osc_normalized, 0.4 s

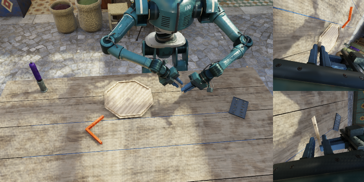R 455 -22 164, 1 71 -71, 1 71 71, 22. L 493 1 152, -1 -71 -70, 0 -70 71, 9. Base. Camera 1288 -352 1064, -66 6 -75, 9 100 0

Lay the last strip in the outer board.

[-0.001, 0.054, -0.056, 0.007, -0.008, 0.000, 0.61, 0.000, 0.000, 0.000, 0.000, 0.000, 0.000, 1.00, 0.000, 0.000, 0.000]
